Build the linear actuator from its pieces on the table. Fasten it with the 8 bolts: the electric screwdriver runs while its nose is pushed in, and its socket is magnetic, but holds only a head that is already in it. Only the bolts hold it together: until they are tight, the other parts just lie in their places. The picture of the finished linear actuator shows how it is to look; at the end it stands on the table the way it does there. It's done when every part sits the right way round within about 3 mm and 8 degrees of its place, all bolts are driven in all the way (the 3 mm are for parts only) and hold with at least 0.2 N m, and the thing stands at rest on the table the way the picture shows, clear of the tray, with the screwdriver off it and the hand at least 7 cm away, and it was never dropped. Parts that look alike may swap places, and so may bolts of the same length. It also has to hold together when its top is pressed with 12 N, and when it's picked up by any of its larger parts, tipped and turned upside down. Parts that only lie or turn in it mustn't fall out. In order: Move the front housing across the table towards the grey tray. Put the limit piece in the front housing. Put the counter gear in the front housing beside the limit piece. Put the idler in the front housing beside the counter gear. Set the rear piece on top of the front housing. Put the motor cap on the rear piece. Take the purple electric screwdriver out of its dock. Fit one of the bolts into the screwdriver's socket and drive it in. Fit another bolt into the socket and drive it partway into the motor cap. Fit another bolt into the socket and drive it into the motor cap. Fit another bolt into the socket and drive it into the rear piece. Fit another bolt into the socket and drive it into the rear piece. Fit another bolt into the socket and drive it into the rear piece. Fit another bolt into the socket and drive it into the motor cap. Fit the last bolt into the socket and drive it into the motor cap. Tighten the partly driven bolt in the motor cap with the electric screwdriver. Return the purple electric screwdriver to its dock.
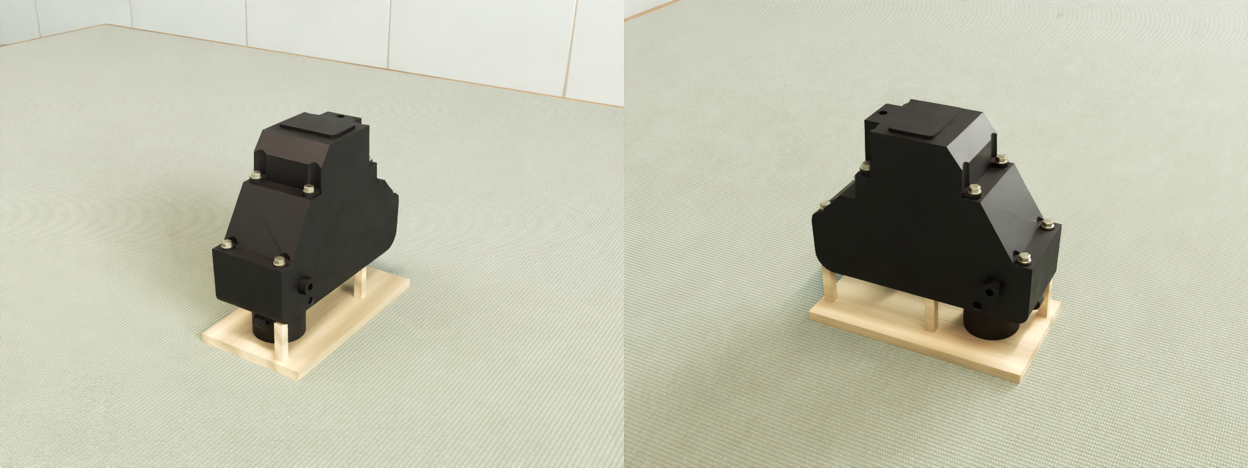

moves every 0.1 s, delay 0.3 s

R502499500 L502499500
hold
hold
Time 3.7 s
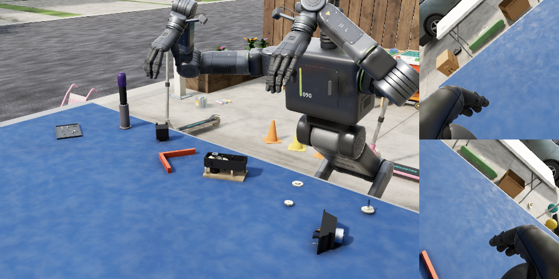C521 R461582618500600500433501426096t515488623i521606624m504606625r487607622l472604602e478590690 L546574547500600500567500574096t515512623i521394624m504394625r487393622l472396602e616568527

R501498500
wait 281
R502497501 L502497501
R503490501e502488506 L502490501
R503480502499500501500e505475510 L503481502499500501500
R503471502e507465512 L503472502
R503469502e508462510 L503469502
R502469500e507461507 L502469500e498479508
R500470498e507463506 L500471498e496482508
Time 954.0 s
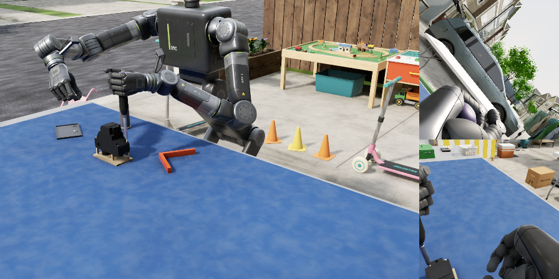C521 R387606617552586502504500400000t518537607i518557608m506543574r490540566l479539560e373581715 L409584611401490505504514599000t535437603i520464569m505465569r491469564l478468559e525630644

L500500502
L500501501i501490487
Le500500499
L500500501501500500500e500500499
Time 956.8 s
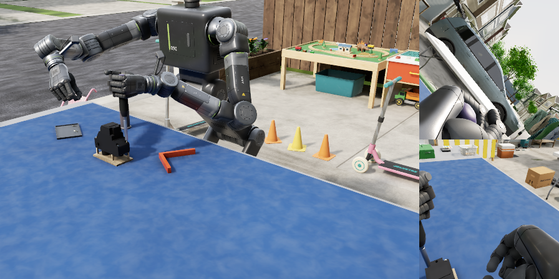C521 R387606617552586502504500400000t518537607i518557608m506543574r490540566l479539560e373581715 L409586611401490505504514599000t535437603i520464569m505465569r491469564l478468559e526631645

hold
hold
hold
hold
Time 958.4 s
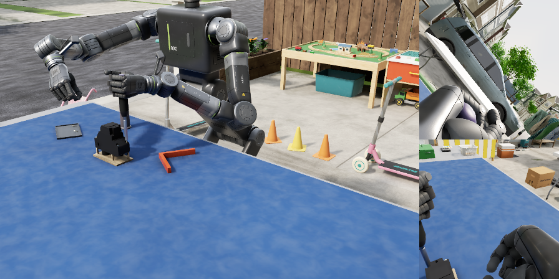C521 R387606617552586502504500400000t518537607i518557608m506543574r490540566l479539560e373581715 L409586611401490505504514599000t535437603i520464569m505465569r491469564l478468559e526631645

Lm501491492l500490489
Lr499490490
L500500502
L500503501
L500506501
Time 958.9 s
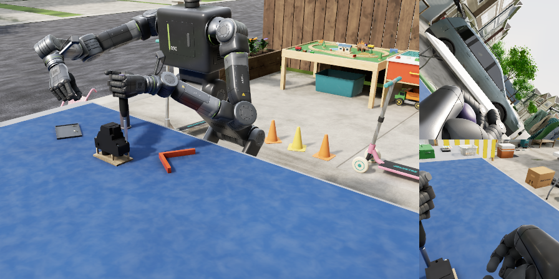C521 R387606617552586502504500400000t518537607i518557608m506543574r490540566l479539560e373581715 L409586611401490505504514599000t535437603i520464569m506465569r490469565l478468559e526631645

L500506501
L499507501r500490490
L500506500m500491492
L500506500
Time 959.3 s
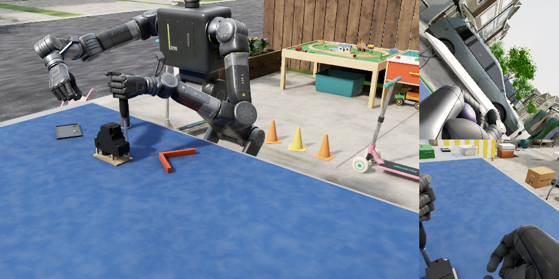C521 R387606617552586502504500400000t518537607i518557608m506543574r490540566l479539560e373581715 L409587611401490505504514599000t535437603i520464569m506465569r491469564l478468559e526631646

hold
Lm499491492
Ll499491489
Lr499490490
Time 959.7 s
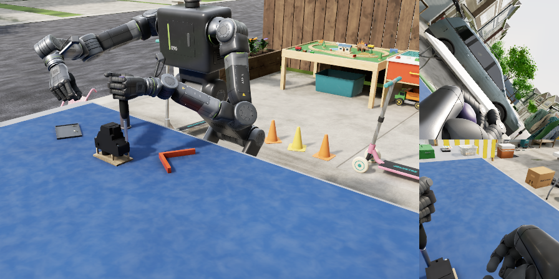C521 R387606617552586502504500400000t518537607i518557608m506543574r490540566l479539560e373581715 L409588611401491505504515599000t535437603i520464569m506465569r491469564l478468559e526631646

L501505500
hold
hold
L500506500
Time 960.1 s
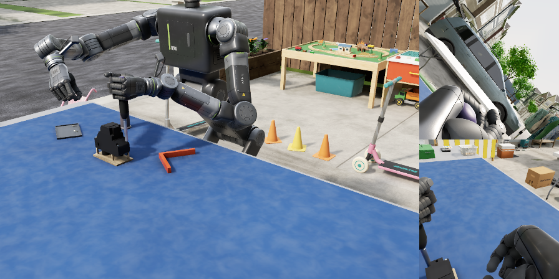C521 R387606617552585502504500400000t518537607i518557608m506543574r490540566l479539560e373581715 L408588611401491505504515599000t535437603i520464569m505465569r491469564l478468559e526631646

hold
hold
hold
Lr498490490
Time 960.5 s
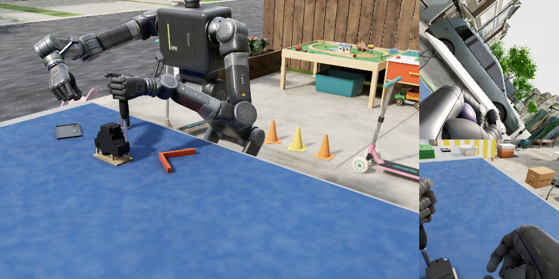C521 R387606617552586502504500400000t518537607i518557608m506543574r490540566l479539560e373581715 L408588611401491505504515599000t535437603i520464569m505465569r491469564l478468559e526631647

hold
L501506500
Lr499490490
hold
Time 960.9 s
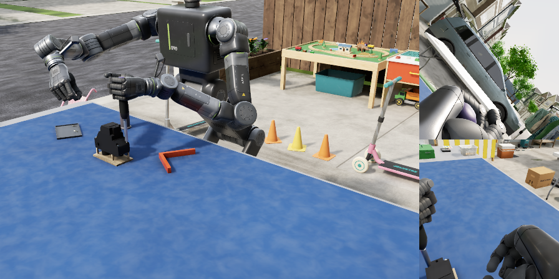C521 R387606617552586502504500400000t518537607i518557608m506543574r490540566l479539560e373581715 L408588611401491505504515599000t535437603i520464569m505465569r491469564l478468559e526631646

hold
Ll500491488
hold
hold
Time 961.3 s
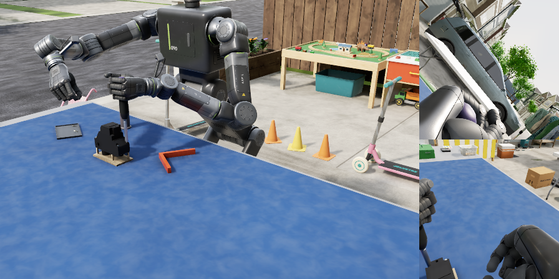C521 R387606617552586502504500400000t518537607i518557608m506543574r490540566l479539560e373581715 L408588611401491505504515599000t535437603i520464569m505465569r491469564l478468559e526631647

L501506500
hold
Li502491486
hold
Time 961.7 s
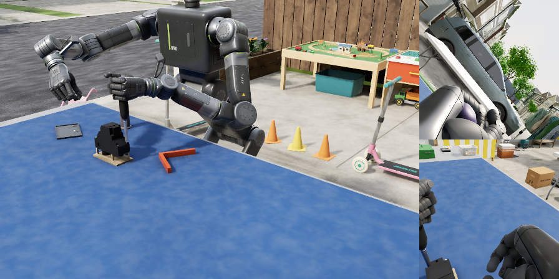C521 R387606617552586502504500400000t518537607i518557608m506543574r490540566l479539560e373581715 L408589611401491505504515599000t535437603i520464569m505465569r491469564l478468559e526632647

hold
L501506500m500490492
hold
hold
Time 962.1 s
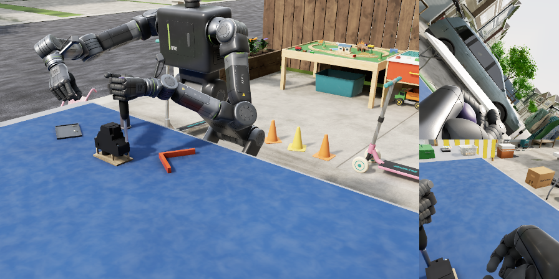C521 R387606617552586502504500400000t518537607i518557608m506543574r490540566l479539560e373581715 L408589611401491505504515599000t536437603i520464569m505465569r491469564l478468559e526632647

hold
hold
L500506500
hold
